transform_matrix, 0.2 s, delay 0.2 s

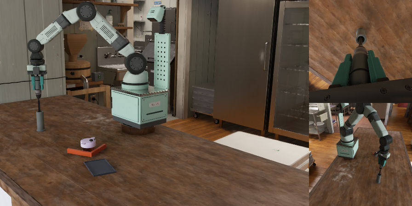R 423 -342 244, 1 -1 -100, -85 53 -1, 31. Camera 1214 1442 597, -66 -71 -23, -74 68 1
matrix: -0.526 -0.850 0.005 0.423 -0.850 0.526 -0.009 -0.342 0.005 -0.009 -1.000 0.244; gripper: 0.031

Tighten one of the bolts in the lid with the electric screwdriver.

matrix: -0.413 -0.911 0.008 0.424 -0.911 0.413 -0.009 -0.287 0.005 -0.011 -1.000 0.299; gripper: 0.000
